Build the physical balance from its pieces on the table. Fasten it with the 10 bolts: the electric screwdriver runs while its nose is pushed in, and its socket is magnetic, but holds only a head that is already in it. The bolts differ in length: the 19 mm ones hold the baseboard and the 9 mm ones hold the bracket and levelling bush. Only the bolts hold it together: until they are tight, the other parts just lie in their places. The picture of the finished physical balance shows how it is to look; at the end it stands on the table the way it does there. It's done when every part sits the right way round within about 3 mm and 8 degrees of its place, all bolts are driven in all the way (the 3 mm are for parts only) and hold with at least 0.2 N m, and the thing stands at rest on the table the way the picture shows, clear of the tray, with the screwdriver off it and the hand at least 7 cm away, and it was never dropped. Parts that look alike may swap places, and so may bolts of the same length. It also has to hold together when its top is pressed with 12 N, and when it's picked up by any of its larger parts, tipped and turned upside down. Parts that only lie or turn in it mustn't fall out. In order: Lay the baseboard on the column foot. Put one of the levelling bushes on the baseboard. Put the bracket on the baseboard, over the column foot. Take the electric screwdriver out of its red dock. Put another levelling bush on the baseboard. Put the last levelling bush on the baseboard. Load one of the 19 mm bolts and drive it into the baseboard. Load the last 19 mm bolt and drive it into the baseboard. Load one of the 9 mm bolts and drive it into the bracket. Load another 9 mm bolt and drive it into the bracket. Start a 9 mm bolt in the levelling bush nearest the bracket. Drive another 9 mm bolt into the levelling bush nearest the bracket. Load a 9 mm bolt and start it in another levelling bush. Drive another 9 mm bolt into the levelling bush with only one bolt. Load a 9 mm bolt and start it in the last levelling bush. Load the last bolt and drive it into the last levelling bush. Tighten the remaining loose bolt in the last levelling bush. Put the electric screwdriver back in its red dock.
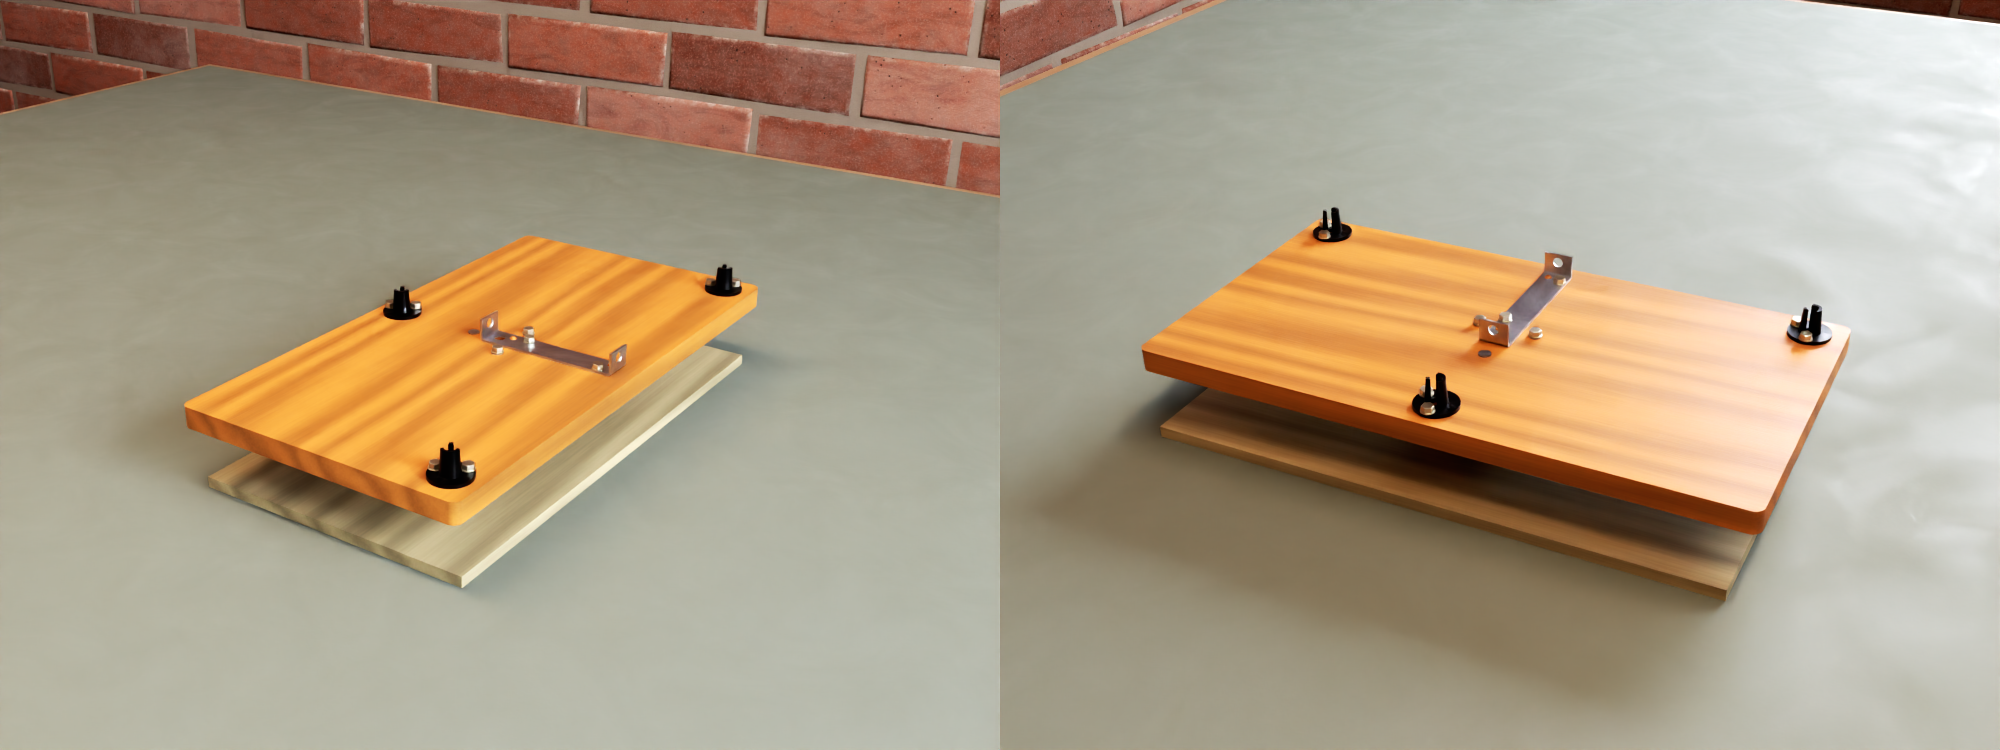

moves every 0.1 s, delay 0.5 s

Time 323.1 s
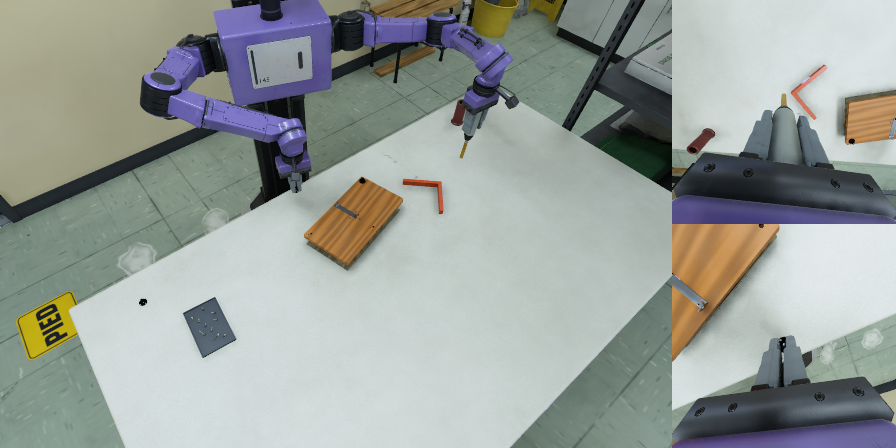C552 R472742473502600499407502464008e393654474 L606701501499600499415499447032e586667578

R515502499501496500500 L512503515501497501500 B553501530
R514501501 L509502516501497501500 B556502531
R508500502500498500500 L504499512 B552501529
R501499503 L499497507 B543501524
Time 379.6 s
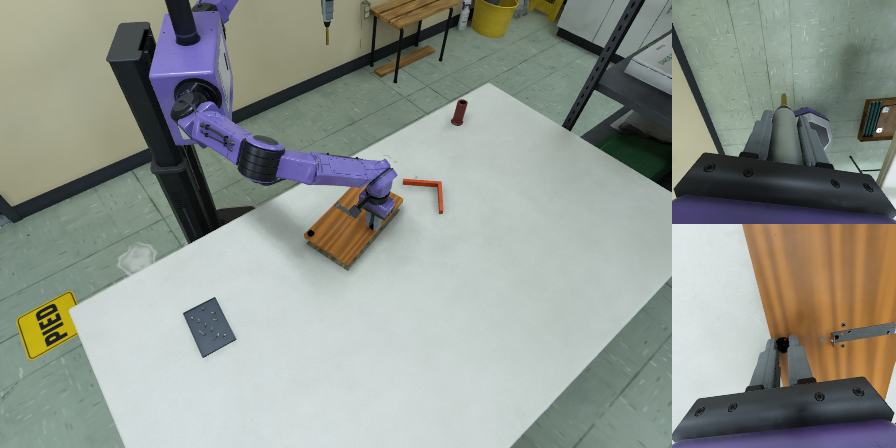C552 R533754445501600498419502559016e461659422 L493701671501600499536499407032e413666666

hold
hold
hold
hold
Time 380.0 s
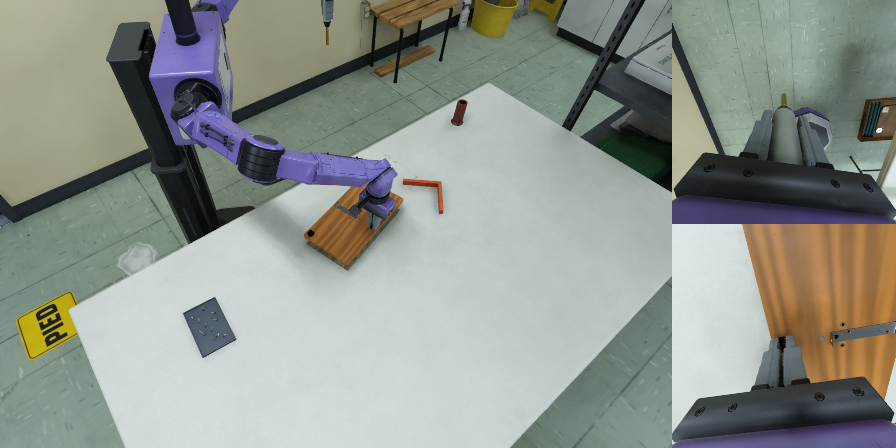C552 R533754445501600498419502559008e461659422 L493701671501600499536499407032e413666666

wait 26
R499501499
hold
hold
R500501500
R500501500500500500518
hold
hold
hold
hold
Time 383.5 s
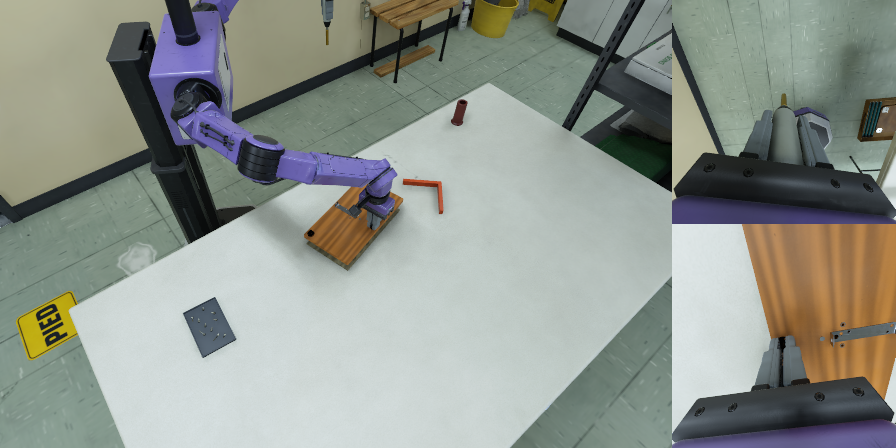C552 R533754445501600498419502559008e461659422 L493701671501600499536499407032e413665666

hold
hold
hold
hold
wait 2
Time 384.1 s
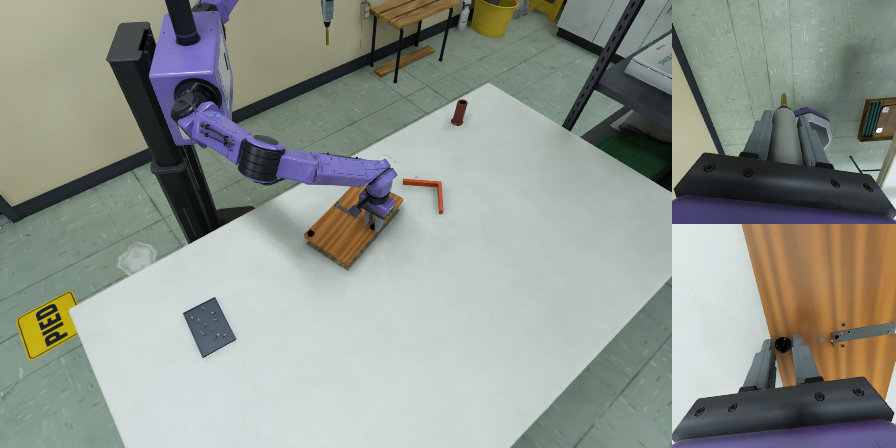C552 R533754445501600498419502559026e461659422 L493701671501600499536499407032e413666666

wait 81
R499498499500503500500 L500494499
R499494499500510500500 L499486499500501500500
R500488501500520500500e497495498 L499477491500502500500
R500483505500529500500 L498471479500503500500
R500482509500537500495 L497473465500504500500
R501485513500541500500 L496481453500504500500
R501488517500543500495 L494490447500504500500
R502491518500544500500e506487512 L493496443500504501500e505499498
R502493519500544500495 L493499442499504501500
